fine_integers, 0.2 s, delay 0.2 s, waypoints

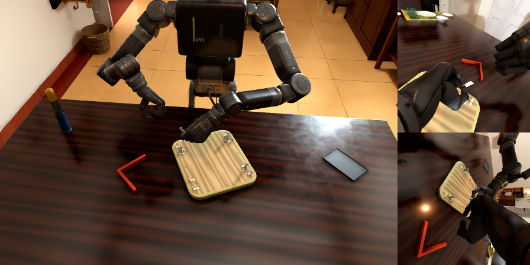R 453 -183 186, 49 -7 -87, -23 95 -20, 5, tips 17 33 106, 18 61 108, 6 43 73, -10 40 65, -21 39 59. L 461 -67 140, -29 -64 -71, -93 35 6, 0, tips 17 -38 106, 19 -51 108, 6 -45 63, -10 -43 56, -22 -42 51. Base. Camera 1298 92 943, -73 -9 -68, -11 99 -1
45342,-18340,18598,-3728,26116,-1915,469,1744,3250,10550,1814,6118,10776,612,4321,7299,-953,4016,6538,-2119,3887,5876,46131,-6665,13976,13983,-19711,5038,0,1745,-3834,10607,1930,-5076,10752,634,-4504,6255,-989,-4327,5583,-2190,-4201,5072,0,0,0

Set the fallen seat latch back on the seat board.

45151,-15651,18875,-6557,25871,988,412,1798,3285,10504,1799,6143,10785,609,4396,7425,-958,4025,6591,-2106,3891,5936,46109,-6708,13992,14076,-19674,4863,0,1832,-4350,10387,2022,-4504,10399,630,-4475,6320,-1000,-4350,5579,-2113,-4116,5132,5,36,4
